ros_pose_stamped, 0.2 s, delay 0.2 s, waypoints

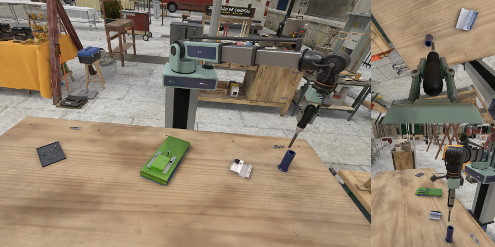R 621 512 302, -1 -1 -100, -27 -96 1, 32. Base. Camera 1270 -1 686, -82 3 -57, -1 100 8
pose: {position: {x: 0.6208, y: 0.5117, z: 0.3021}, orientation: {x: 0.990, y: -0.139, z: -0.002, w: 0.007}}
gripper: {position: 0.0318}
base: {forward: 0.0000, left: 0.0000, turn_left: 0.000}

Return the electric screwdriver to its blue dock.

pose: {position: {x: 0.6173, y: 0.5347, z: 0.2866}, orientation: {x: 0.990, y: -0.144, z: -0.003, w: 0.002}}
gripper: {position: 0.0219}
